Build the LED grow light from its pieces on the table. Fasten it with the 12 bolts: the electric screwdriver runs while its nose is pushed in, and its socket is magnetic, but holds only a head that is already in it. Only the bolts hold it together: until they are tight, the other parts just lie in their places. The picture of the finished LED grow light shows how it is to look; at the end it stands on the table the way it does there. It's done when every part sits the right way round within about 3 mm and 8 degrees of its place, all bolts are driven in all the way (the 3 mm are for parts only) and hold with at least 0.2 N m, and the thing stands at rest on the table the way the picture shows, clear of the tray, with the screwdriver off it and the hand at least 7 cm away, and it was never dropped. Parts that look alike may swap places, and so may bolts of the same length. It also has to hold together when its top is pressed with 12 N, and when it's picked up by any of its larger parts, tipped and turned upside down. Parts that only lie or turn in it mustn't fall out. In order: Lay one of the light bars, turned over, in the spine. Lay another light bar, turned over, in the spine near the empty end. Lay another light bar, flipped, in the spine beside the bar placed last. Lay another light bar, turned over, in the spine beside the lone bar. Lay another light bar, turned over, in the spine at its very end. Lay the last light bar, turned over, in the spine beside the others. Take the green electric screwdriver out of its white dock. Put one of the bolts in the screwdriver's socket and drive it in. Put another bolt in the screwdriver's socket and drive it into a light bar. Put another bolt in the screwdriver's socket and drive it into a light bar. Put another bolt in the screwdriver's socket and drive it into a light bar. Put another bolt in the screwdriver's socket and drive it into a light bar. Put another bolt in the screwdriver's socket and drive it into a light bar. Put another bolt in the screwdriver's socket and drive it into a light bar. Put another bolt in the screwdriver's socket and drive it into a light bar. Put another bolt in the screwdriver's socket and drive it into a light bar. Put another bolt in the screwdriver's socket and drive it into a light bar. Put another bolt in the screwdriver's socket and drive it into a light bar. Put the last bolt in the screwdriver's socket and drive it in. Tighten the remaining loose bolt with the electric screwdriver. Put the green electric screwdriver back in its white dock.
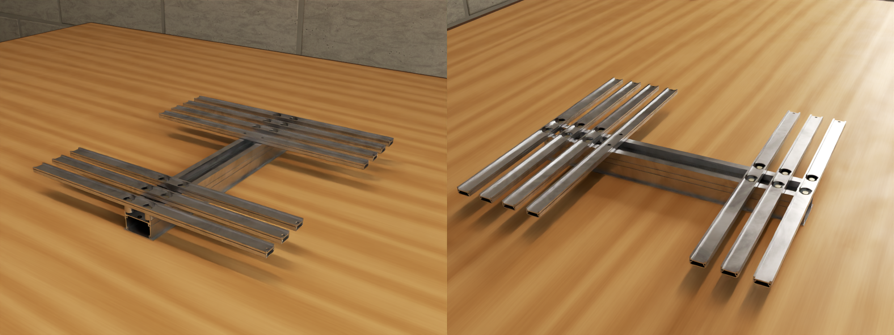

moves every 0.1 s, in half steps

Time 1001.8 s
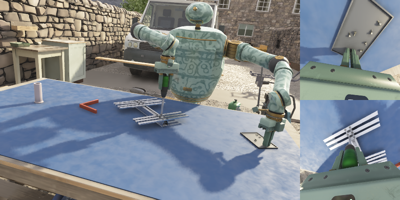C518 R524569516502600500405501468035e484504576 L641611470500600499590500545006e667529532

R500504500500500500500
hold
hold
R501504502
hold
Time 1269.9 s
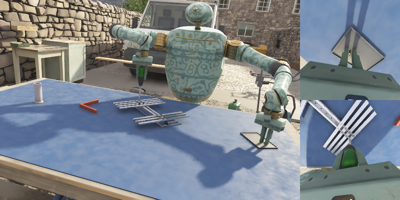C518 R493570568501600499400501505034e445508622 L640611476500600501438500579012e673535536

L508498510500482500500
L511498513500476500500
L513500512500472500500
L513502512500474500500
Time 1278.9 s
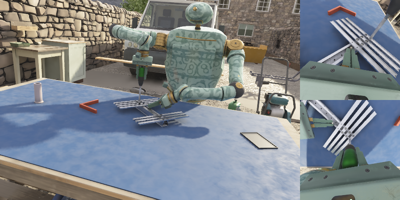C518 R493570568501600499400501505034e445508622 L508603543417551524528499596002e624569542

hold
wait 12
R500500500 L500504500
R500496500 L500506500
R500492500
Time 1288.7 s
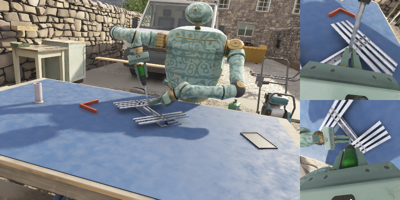C518 R495563546531595491405530495034e447510616 L509599543418551524528499596009e625567541

R494480511501500502500 L527470492
R487484528504500509500 L535462491
R479490547502500516500 L538458492
R470490565503500525500 L533460491
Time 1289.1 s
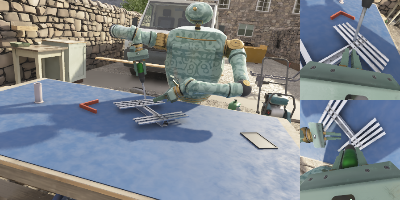C518 R492560551524597492403524496034e446508620 L516592541418551524527499596009e632564538

R466492573505500528500 L528466494
R470498565505500524500 L518478497
R478510549505500518500 L510490498
R487524528502500510500
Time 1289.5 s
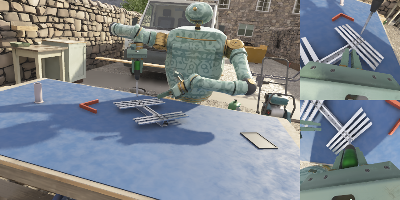C518 R486561565507600494400507496034e444506628 L520587540418551524528499596009e636561536

R496530512 L500498500
R500524504
R501514502
hold
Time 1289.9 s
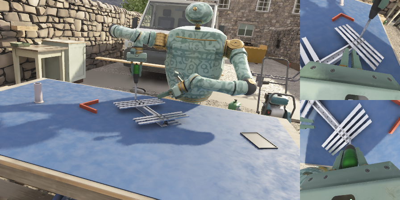C518 R485566566506600494400506496034e444508629 L520587540418551524528499596009e636561536

hold
R500496500501500502500
hold
hold
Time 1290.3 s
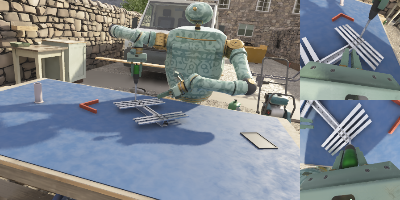C518 R485566566505600495400505496034e444508629 L520587540418551524528499596009e636561536

hold
hold
hold
R503498501
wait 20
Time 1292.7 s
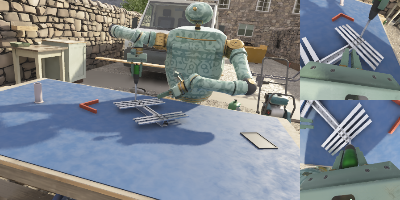C518 R486567566505600495400505496034e444508629 L520587540418551524528499596009e636561536

hold
hold
hold
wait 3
R501498502
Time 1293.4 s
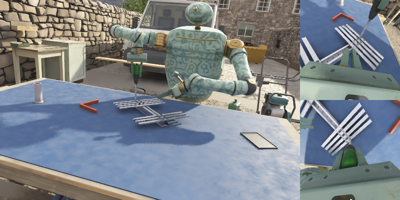C518 R486567566505600495400505496034e444508629 L520587540418551524528499596009e636561536

R503504501
R502508499
R502506499
R502502499501500502500
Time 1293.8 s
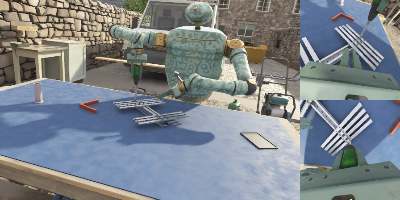C518 R486568566505600495400505496034e444509628 L520587540418551524528499596009e636561536

hold
R502498499503500501500
R502500499
hold
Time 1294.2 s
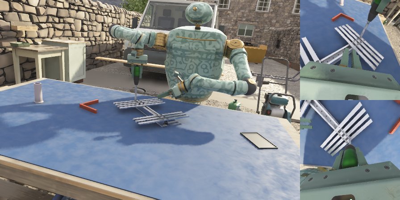C518 R486569565504600496400504496034e444509627 L520587540418551524528499596009e636561536

R503500501
hold
R502498499501500502500
R503498497
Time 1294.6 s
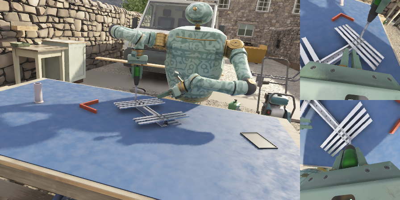C518 R486569565504600497400504496034e444509626 L520587540418551524528499596009e636561536

R505500496
hold
R503498503503500501500
R501498504
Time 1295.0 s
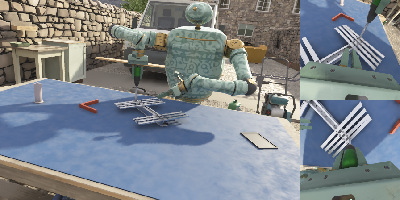C518 R487569565503600497400503496034e445508625 L520587540418551524528499596009e636561536

R499498503
R498498501
R499498498
R503498497501500502500
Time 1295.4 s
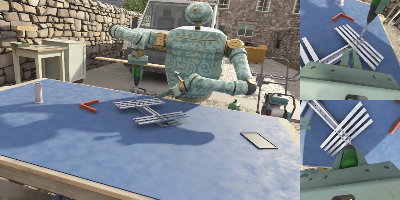C518 R487569565503600498400503496034e445508624 L520587540418551524528499596009e636561536

hold
R504498499501500502500
hold
hold
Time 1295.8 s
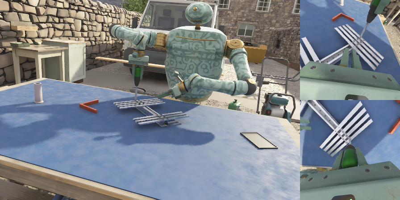C518 R487569564501600499400501496034e445508623 L520587540418551524528499596009e636561536

hold
hold
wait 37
R500502500 L494502500499500498500
R500504500 L481508501497500493491
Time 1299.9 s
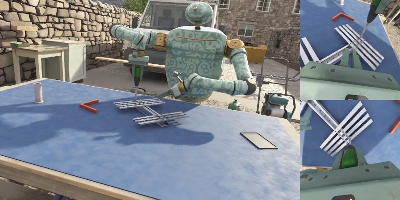C518 R487569564501600499400501496034e445508623 L519587540418552524528499596007e635561536

R500508500 L460520501495500482500
R500510500 L440532500493500477500
L431538499492500473500
R500506500 L437542499491498476500
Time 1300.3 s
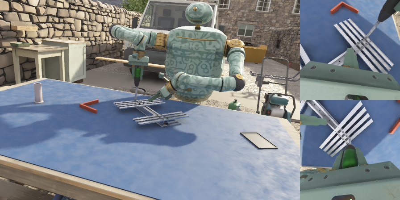C518 R487570564501600499400501496034e445508623 L506594540428566522528499596000e619557535

L459540499494498483500
L478538500496500489500
R502506499 L491532499
L498526501
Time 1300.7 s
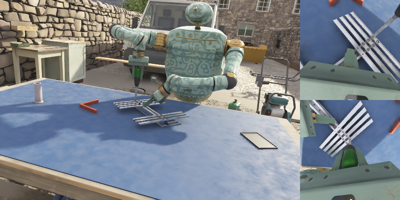C518 R487570564501600500400501496034e445508622 L502602540433572520528499596000e609556537

L500516500
R501506502
L500504500
R500506500
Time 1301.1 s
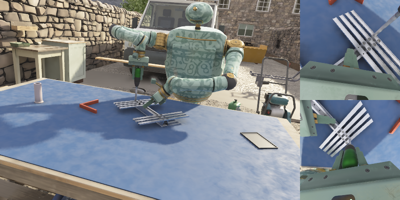C518 R487570564501600499400501496034e445508623 L502603540433571520528499596000e609557538

hold
R500506500
hold
R500506500
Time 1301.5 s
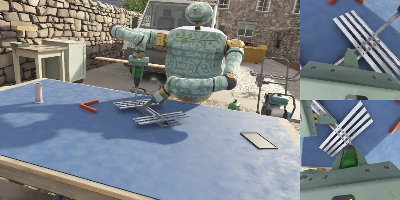C518 R487571564501600499400501496034e445508623 L502603540433571520528499596000e609557538

hold
hold
R500506500
hold
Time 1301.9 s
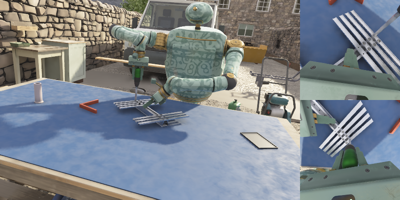C518 R487571564501600499400501496034e445508623 L502603540433571520528499596000e609557538

hold
hold
R500506500
hold
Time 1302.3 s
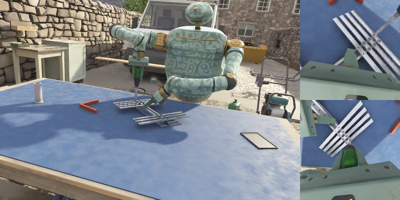C518 R487571564501600499400501496034e445509623 L502603540433571520528499596000e609557538

hold
R500506500
hold
hold
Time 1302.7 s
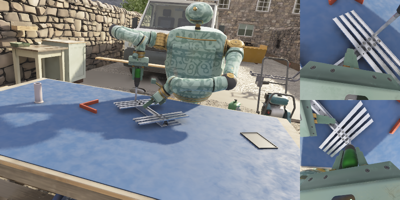C518 R487571564501600499400501496034e445509623 L502603540433571520528499596000e609557538

hold
hold
hold
hold
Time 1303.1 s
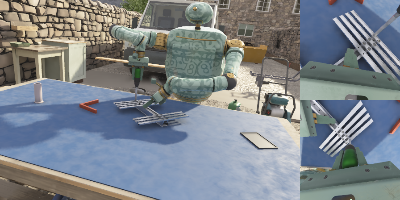C518 R487571564501600499400501496034e445509623 L502603540433571520528499596000e609557538

hold
hold
hold
hold
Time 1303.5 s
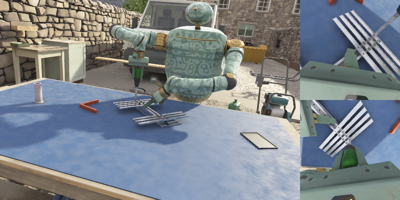C518 R487571564501600499400501496034e445509623 L502603540433571520528499596000e609557538

hold
hold
hold
hold
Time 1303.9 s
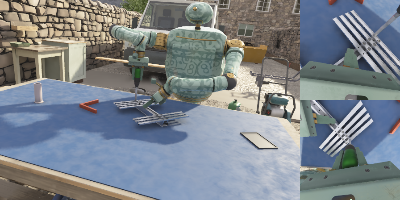C518 R487571564501600499400501496034e445509623 L502603540433571520528499596000e609557538

hold
hold
hold
hold
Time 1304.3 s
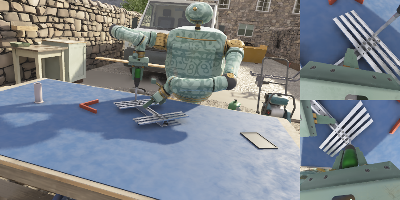C518 R487571564501600499400501496034e445509623 L502603540433571520528499596000e609557538

hold
hold
hold
hold
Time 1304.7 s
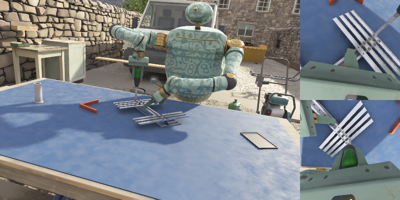C518 R487571564501600499400501496034e445509623 L502603540433571520528499596000e609557538

hold
hold
hold
hold
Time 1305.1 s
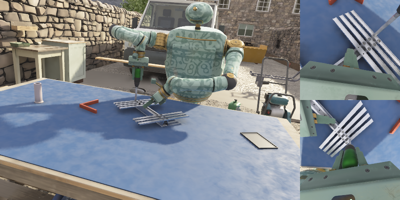C518 R487571564501600499400501496034e445509623 L502603540433571520528499596000e609557538

hold
hold
hold
hold
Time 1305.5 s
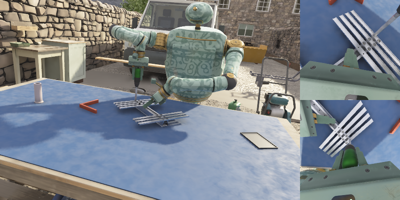C518 R487571564501600499400501496034e445509623 L502603540433571520528499596000e609557538

hold
hold
hold
hold
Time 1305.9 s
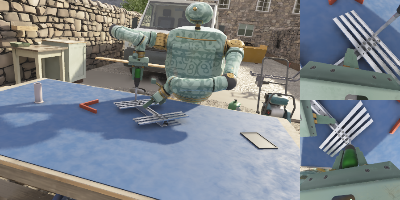C518 R487571564501600499400501496034e445509623 L502603540433571520528499596000e609557538

hold
hold
hold
hold
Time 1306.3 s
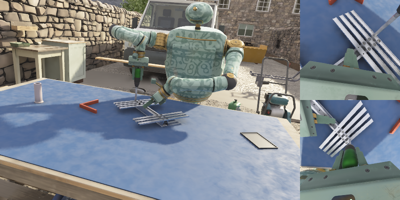C518 R487571564501600499400501496034e445509623 L502603540433571520528499596000e609557538

hold
R500502500
R500498500
R500494500
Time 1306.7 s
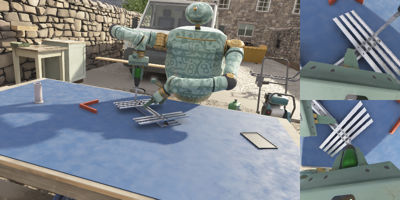C518 R487570564501600499400501496034e445508623 L502603540433571520528499596000e609557538

R500492500e502490499
R502490499 Le500500500
R502486499
R503480501
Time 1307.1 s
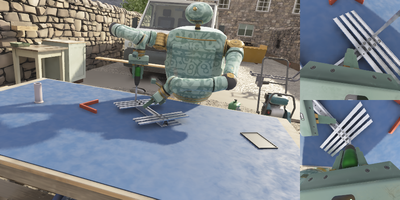C518 R487568564502600499400501496034e446506623 L501603540433571520528499596000e609557538

R501482502
R503484501500506500500 L501502502
R506490504500512500500 L501500502
R511494506500520500500 L501494502
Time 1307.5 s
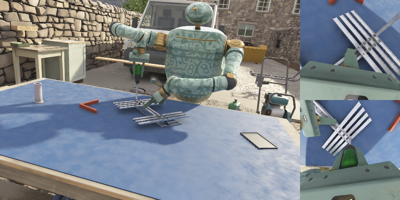C518 R488566565502600499400502503034e446505623 L502603540433571520528499596000e609557538

R514496509500528500500 L501488502
R518498512500534500500 L503484501501500504500
R518498512500536500500 L508488503503500507500
R517498511500532500500 L516494509504500516500
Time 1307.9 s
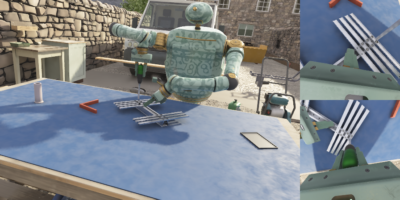C518 R492566567501600498404502527034e446506623 L502601540430569521528499596000e611557537

R514498508500524500500 L522498513507500523500
R508504505502514499500 L525498514508500527500
R503508503502506499500 L525498514508500527500
R501506502500502500500 L519500510505500519500
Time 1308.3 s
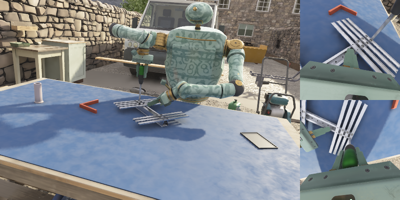C518 R493567568501600499407502536034e446507622 L508601543419554524528499596000e622565540

R500502500 L510500505502500510500
L503498503501500504500
hold
R501498502
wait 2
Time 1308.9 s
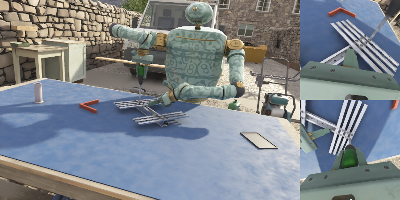C518 R493568568501600499407502536034e446507622 L508601543418551524528499596000e624567541

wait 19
R501500502 L501500502
R501502502 L501502502
R500504500 L500506500
R500504500 L500512500
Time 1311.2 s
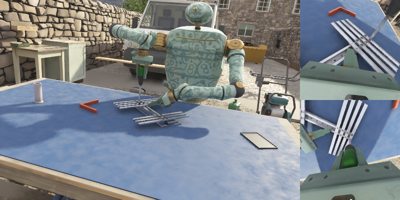C518 R493569568501600499407502536034e446508622 L508602543418551524528499596000e624568541

L501512502
R501500502 L501508502
L501504502
R503498501
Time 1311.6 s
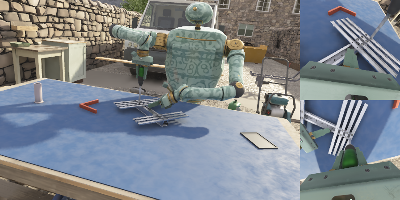C518 R493569568501600499407502536034e446508622 L508603543417551524528499596000e624568542

R503500501 L502504499
R502502499 L502504499
R500504500
R500508500
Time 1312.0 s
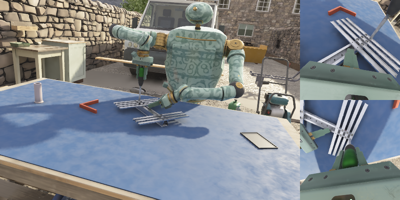C518 R493570568501600499407501536034e446508621 L508603543417551524528499596000e624569542

R501510502
hold
R500506500
hold
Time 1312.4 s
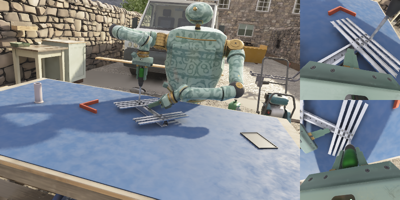C518 R493570568501600499407501536034e446508621 L508603543417551524528499596000e624569542

R500506500
hold
hold
R501506502
